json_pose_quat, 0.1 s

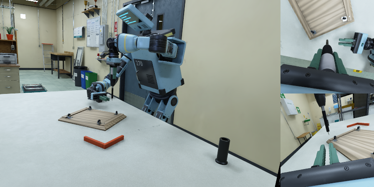R 450 90 78, -17 98 -4, 99 17 0, 12. L 447 169 247, 0 0 -100, 0 -100 0, 31. Base. Camera 1022 1359 419, -54 -81 -20, -84 54 6
{"right": {"position": [0.450, 0.090, 0.078], "rotation": [0.529, -0.463, -0.552, -0.447], "gripper": 0.012}, "left": {"position": [0.447, 0.169, 0.247], "rotation": [0.001, -1.000, -0.002, 0.002], "gripper": 0.031}, "base": [0.000, 0.000, 0.000]}

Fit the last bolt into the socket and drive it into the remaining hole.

{"right": {"position": [0.450, 0.091, 0.078]}, "left": {"position": [0.446, 0.218, 0.239], "gripper": 0.000}}
